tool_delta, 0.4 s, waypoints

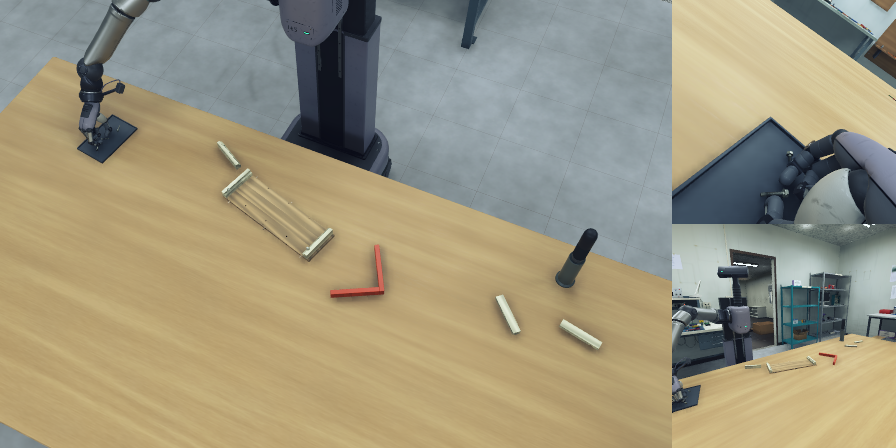R -673 1551 1257, 26 95 -14, -46 -1 -89, 6, tips 15 26 90, 15 53 92, 6 36 62, -9 34 55. Base. Camera 1552, -1 85 53, 100 1 0

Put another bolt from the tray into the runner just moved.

R500500500500500500494t499504500i501493500m500500500r500500500 B500500500
